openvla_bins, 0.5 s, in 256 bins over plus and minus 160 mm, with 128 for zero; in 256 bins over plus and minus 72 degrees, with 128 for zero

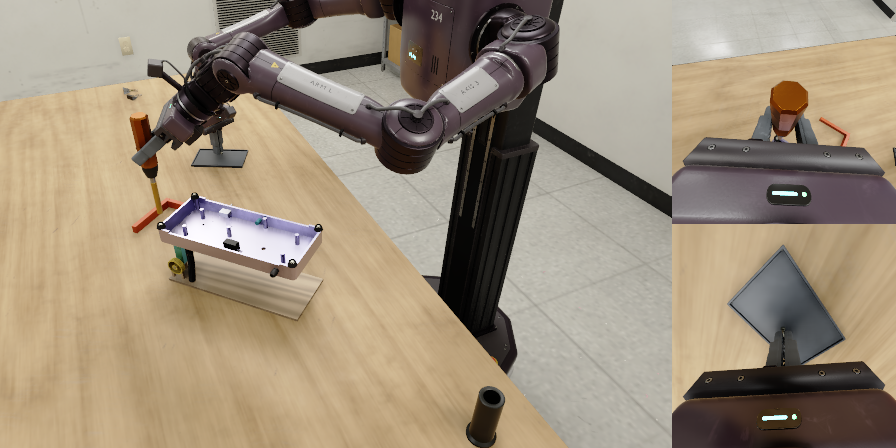R -347 -220 1556, 0 80 60, -61 48 -63, 2. L -351 -130 961, -76 56 32, -10 -60 79, 29. Base. Camera 782, 0 -80 -60

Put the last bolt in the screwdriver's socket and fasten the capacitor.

141 126 91 114 69 100 0 162 73 170 128 143 139 46 128 128 128
